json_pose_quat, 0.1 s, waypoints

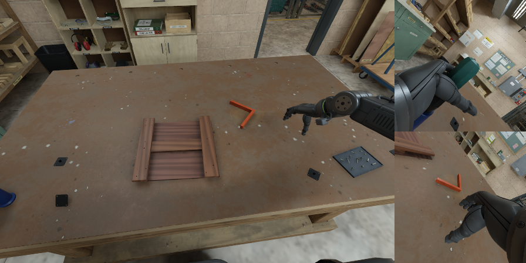R 542 -432 103, 0 0 -100, 94 34 0, 75, tips 12 -5 105, 18 83 106, 3 83 106, -11 84 102, -23 81 89. L 443 571 165, 77 -64 2, -64 -77 -7, 81, tips 13 10 103, 17 -85 105, 4 -90 105, -11 -90 102, -24 -88 86. Base. Camera 129 -9 596, 65 -8 -76, -12 -99 0
{"right": {"position": [0.542, -0.432, 0.103], "rotation": [0.001, 0.574, 0.819, 0.002], "gripper": 0.075, "thumb": [0.012, -0.005, 0.105], "index": [0.018, 0.083, 0.106], "middle": [0.003, 0.083, 0.106], "ring": [-0.011, 0.084, 0.102], "little": [-0.023, 0.081, 0.089]}, "left": {"position": [0.443, 0.571, 0.165], "rotation": [0.220, 0.648, -0.262, 0.680], "gripper": 0.081, "thumb": [0.013, 0.010, 0.103], "index": [0.017, -0.085, 0.105], "middle": [0.004, -0.090, 0.105], "ring": [-0.011, -0.090, 0.102], "little": [-0.024, -0.088, 0.086]}, "base": [0.000, 0.000, 0.000]}

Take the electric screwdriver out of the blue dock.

{"right": {"position": [0.542, -0.431, 0.103], "rotation": [0.000, 0.574, 0.819, 0.002], "thumb": [0.012, -0.005, 0.104], "index": [0.018, 0.084, 0.106], "middle": [0.003, 0.084, 0.106], "ring": [-0.010, 0.085, 0.102], "little": [-0.023, 0.083, 0.088]}, "left": {"position": [0.453, 0.562, 0.164], "rotation": [0.221, 0.645, -0.260, 0.683], "thumb": [0.013, 0.011, 0.103], "index": [0.018, -0.089, 0.104], "middle": [0.004, -0.089, 0.105], "little": [-0.023, -0.088, 0.086]}}
